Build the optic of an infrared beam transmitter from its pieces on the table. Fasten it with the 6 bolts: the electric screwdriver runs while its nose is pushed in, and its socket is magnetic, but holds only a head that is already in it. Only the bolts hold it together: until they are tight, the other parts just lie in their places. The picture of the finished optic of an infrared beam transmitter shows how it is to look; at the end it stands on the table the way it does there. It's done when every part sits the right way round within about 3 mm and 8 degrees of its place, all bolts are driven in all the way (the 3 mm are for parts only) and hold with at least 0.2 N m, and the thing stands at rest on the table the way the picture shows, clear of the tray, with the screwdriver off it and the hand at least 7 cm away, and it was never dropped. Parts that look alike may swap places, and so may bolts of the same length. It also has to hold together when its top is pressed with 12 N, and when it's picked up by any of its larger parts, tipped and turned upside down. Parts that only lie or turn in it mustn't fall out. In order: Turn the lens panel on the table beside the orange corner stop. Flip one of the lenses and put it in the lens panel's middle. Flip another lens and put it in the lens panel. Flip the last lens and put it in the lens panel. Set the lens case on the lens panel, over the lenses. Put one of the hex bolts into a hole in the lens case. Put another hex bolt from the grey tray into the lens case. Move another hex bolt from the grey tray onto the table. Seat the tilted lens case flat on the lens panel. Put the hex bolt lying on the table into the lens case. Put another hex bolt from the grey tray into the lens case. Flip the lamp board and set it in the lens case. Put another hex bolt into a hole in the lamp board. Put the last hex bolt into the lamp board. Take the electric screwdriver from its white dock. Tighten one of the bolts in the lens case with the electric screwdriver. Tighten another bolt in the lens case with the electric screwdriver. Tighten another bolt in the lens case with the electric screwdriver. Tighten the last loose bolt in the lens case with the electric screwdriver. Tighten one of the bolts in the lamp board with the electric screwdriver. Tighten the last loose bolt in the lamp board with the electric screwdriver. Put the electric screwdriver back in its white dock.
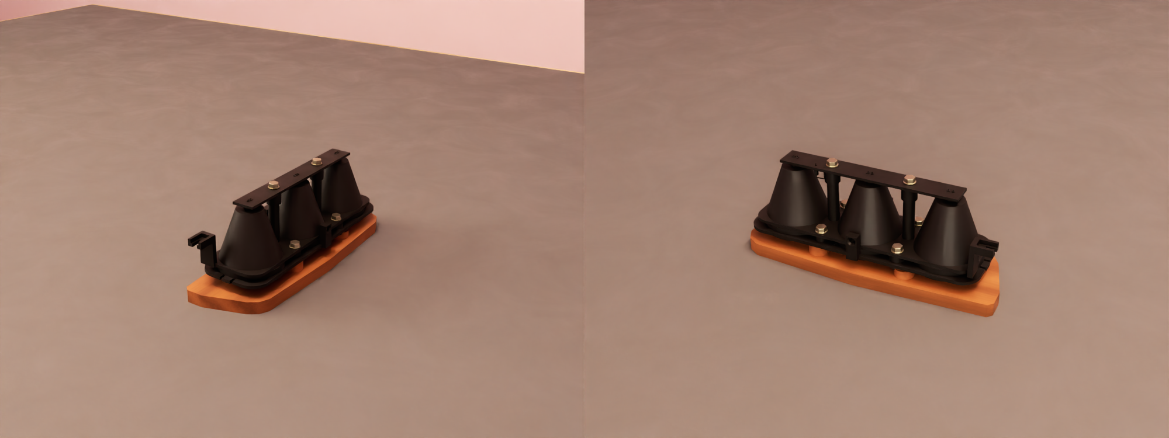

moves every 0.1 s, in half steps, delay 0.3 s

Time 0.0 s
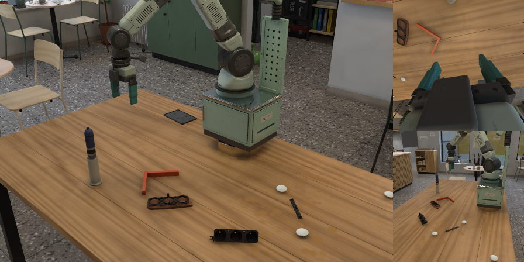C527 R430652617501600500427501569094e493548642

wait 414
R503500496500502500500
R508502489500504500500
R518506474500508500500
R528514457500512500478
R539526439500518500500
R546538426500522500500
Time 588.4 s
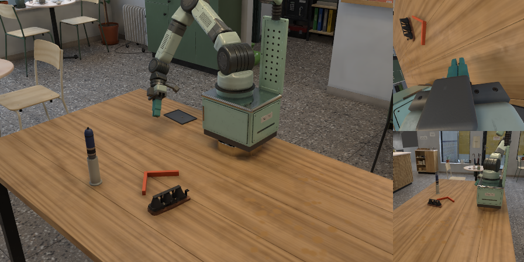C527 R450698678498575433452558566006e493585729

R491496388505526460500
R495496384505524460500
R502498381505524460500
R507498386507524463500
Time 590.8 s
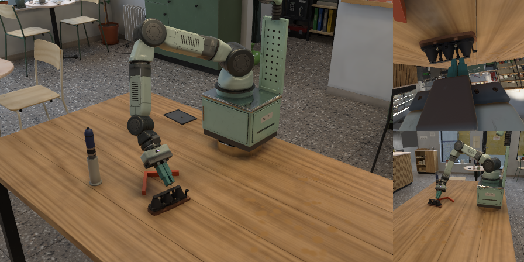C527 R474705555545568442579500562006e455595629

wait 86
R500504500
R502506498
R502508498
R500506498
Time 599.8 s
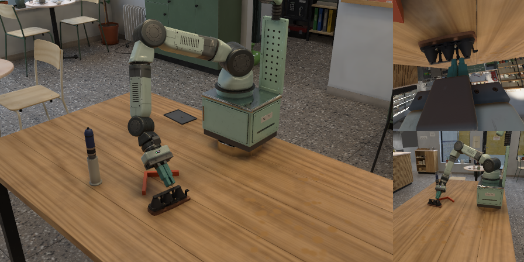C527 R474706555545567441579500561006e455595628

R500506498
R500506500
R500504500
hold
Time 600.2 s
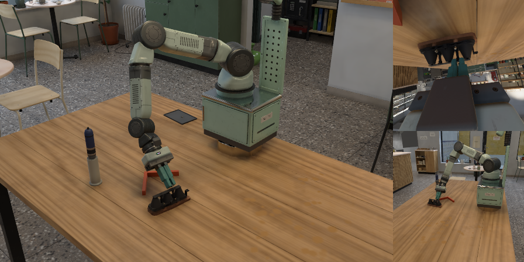C527 R474707554545567441579500561006e455596628

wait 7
R500502500
hold
hold
R498502502
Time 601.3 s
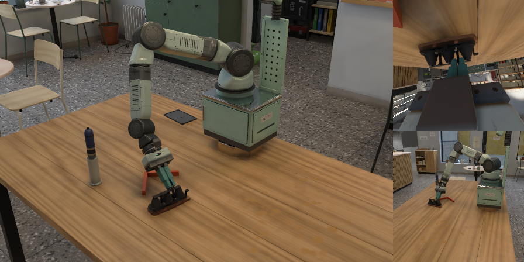C527 R474708554545567441579500561006e454597628

hold
hold
R500500502
R498500502502500502500
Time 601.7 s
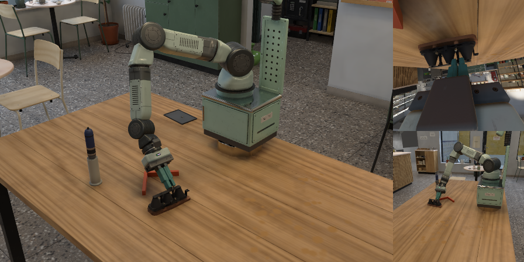C527 R474708555545567441579500561006e454597628

R498500502505500505500
R500498500511500510500
R500498500515500512500
R500498498513500510500
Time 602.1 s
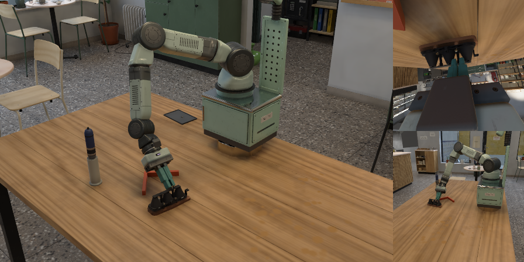C527 R474708555545568442579500561006e454597628

R502500498509500507500
hold
R500500500
hold
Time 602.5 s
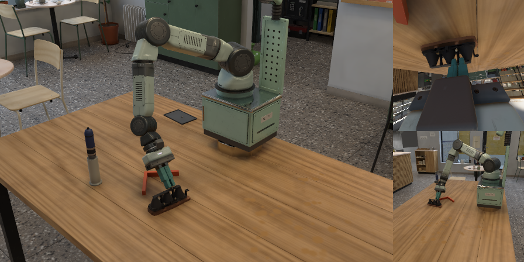C527 R474708555540576448579500561006e459592623

hold
hold
hold
hold
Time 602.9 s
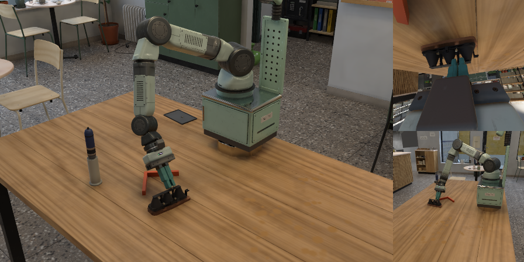C527 R474708555539577449579500561006e460591622

R500500500500500500515
R500500500500500500503
hold
hold
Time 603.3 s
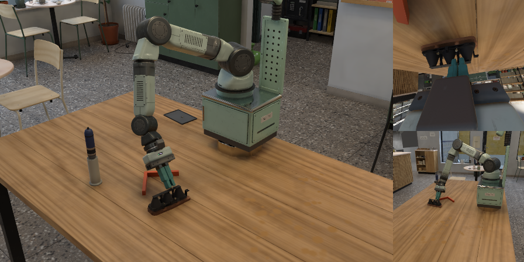C527 R474708555539577449579500561006e460591622

hold
hold
hold
hold
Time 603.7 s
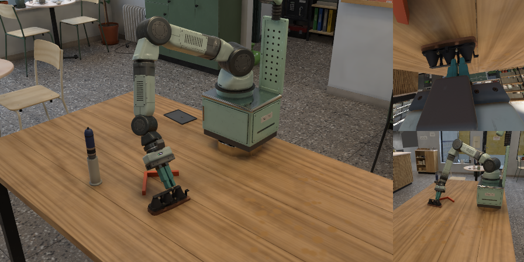C527 R474708555539577449579500561007e460591622

hold
hold
hold
hold
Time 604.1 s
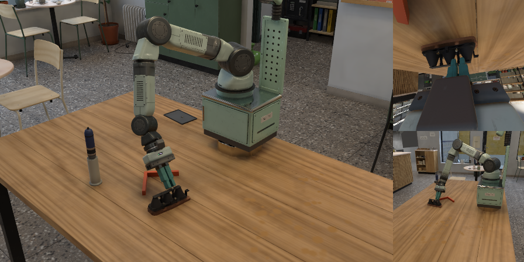C527 R474708555539577449579500561008e460591622

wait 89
R500498502
R497492504
R495486505502500500500
R494478511
R493468519505500505500
R491460535511500510500
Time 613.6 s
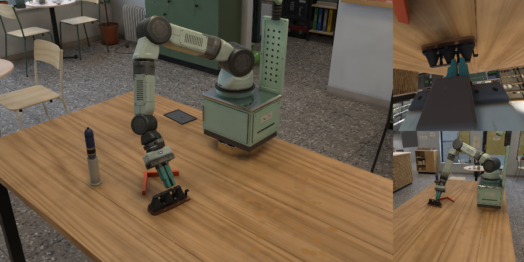C527 R474707555539577449579500561008e460590622

R491458553520498517500
R490462571527498522500
R490466589533496527500
R490474606535496527500
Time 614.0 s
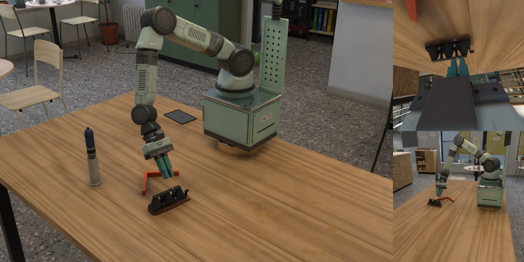C527 R472700561535581453579501561008e464582623

R489482612533496527500
R489486614529496524505
R491490614526496520500
R494494616522496517500
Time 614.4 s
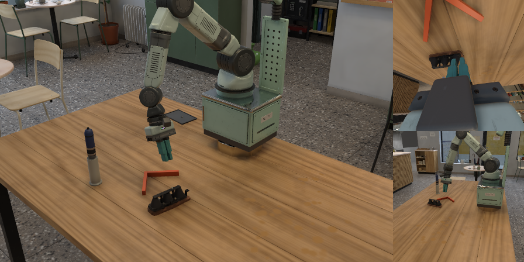C527 R470694580520594474578501563008e479566620

R496498617518496515500
R497500613515496510500
R497500613513496508500
R499502615511496508500
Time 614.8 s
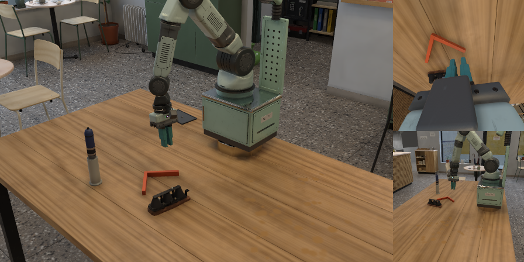C527 R468692603507599490576502565013e489557622

R501504613507496505500
R503506613504496503500
R503506611502496500500
R501508611502496500500
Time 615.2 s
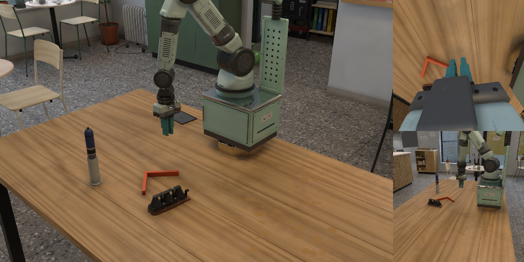C527 R468692627501600498574501567013e488554630

R501510611502496500500
R503512613500496498500
R505512610500496500500
R509512610500496500500
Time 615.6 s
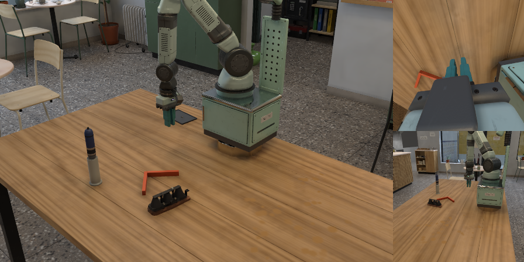C527 R468693650500600499572501569013e481554649

R511512612502496502500
R509514610502496502500
R511518611502496502500
R511520611503496504500
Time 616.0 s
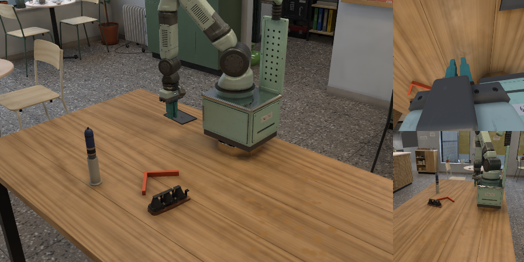C527 R470696673501600498570501572013e479556670

R514524609507498507500
R512526609509498507500
R512530607511496510500
R511534598511496512500
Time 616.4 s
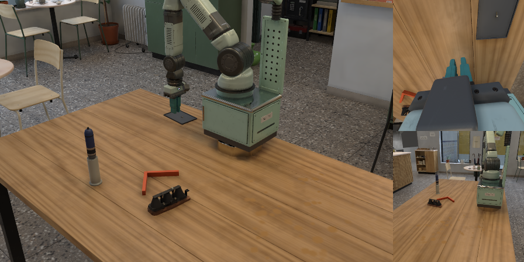C527 R472700696498600500568502574013e482559689

R514540591513496512500
R512544576513498512500
R509540556509498509500
R507536539507500507500
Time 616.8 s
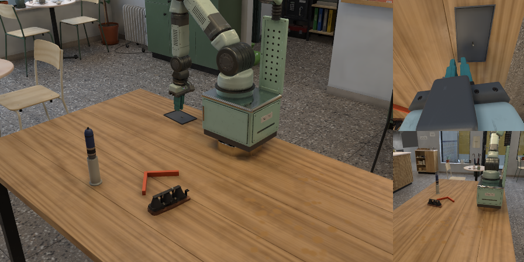C527 R474706717491599506566501575013e486566706

R503524521
R501516508
R499506504502500500500
hold
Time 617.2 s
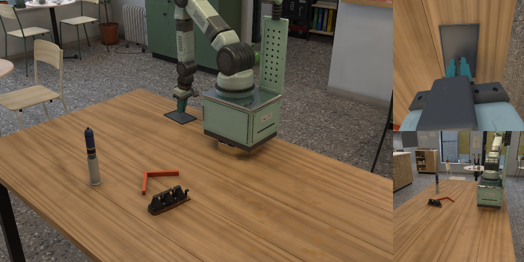C527 R476714727485598512565501576013e488574717

hold
hold
hold
hold
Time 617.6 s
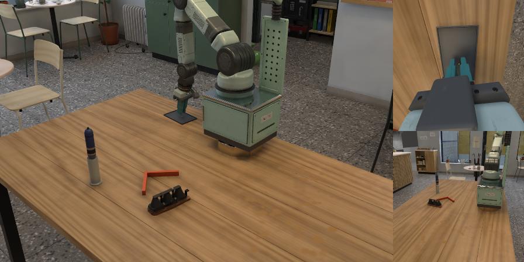C527 R476716728485598513565500576013e487576718

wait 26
R500502500501500504500
R500502500507500509500
R500504500516498518500
R500506500524498530500e487536518
R500508498531498539500
R500508498537498543500
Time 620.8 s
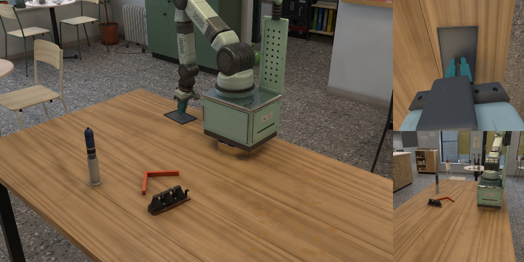C527 R476716728480597516565500576013e488577719

R502508498537500543500e496616560
R502508500529500536500
R500508498521500525500
R500508500512500514500
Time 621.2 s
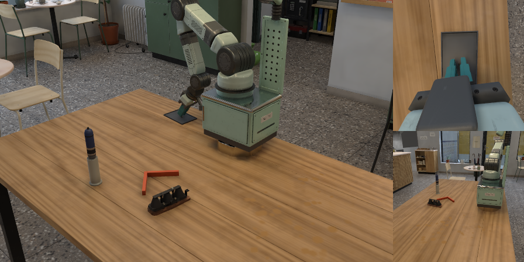C527 R476717728456582536564500577013e485589725

R500508500
hold
R500504500500500500487
hold
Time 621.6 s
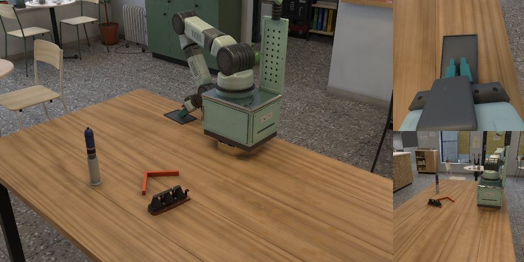C527 R477719728444569546564500577013e485607733

hold
hold
hold
hold
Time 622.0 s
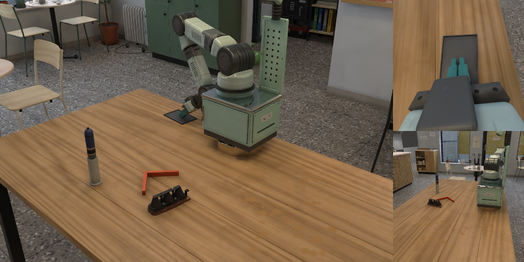C527 R476719728444568546563500577006e485608733

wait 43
R500502500
R498498498
R493488493498500498500
R482480485496500497500
R469476476495500495500
R471482476495500495500
R485492488
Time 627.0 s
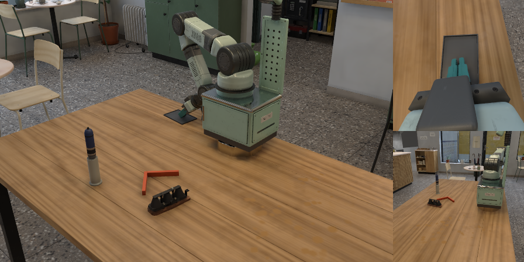C527 R476718727444569546563500577006e485607733

hold
hold
hold
hold
